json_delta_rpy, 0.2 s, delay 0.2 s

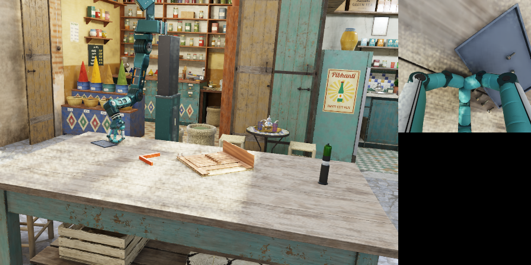R 108 367 1, 9 15 -98, 100 1 9, 0, tips 0 -9 137, 6 3 135, -8 5 136. Base. Camera -913 2293 605, 23 -95 -23, -97 -25 5

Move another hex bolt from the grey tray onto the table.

{"arm": {"grip": 0.05, "thumb": {"thumb_x": 0.0, "thumb_y": -1.2, "thumb_z": -0.1}, "index": {"index_x": 3.9, "index_y": 2.0, "index_z": 0.7}, "middle": {"middle_x": -1.5, "middle_y": 0.8, "middle_z": 0.2}}}
